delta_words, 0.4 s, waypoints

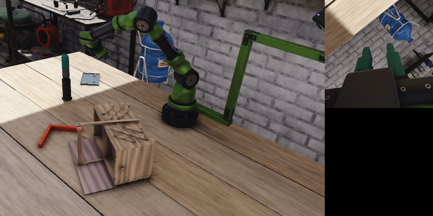R -232 522 1422, 20 59 78, -68 -49 54, 29. Camera 708, 6 49 87, 99 -12 0

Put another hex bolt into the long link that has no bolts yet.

R left 26 down 68 away 14 tipaway 2 ccw 20 tipright 15
